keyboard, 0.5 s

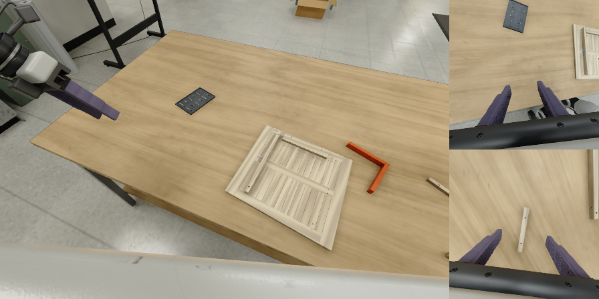R 672 466 202, 0 100 0, -84 0 -55, 100. L -306 334 346, 38 91 18, 88 -30 -36, 60. Base. Head 4 55. Camera 534, 0 82 57, 100 0 0

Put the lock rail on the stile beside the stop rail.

R> d2 f13 x40
